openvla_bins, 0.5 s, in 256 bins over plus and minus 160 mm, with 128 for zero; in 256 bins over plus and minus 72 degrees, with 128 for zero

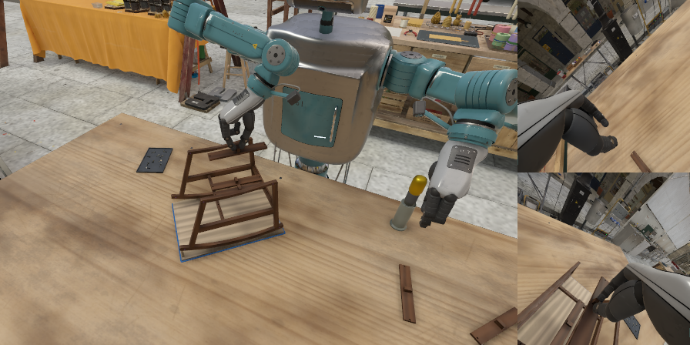R -52 -68 708, -2 76 65, -96 17 -23, 0, tips 15 38 124, 16 57 125, 6 44 67. L 302 75 521, -1 76 65, 46 -57 68, 12, tips 15 -28 125, 15 -65 126, 7 -44 74. Base. Camera 678, 1 -76 -65

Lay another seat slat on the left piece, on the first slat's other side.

129 144 137 128 128 128 0 128 128 128 128 128 128 128 128 128 128 128 128 128 128 128 32 128 128 128 128 128 128 128 128 128 128 128 128
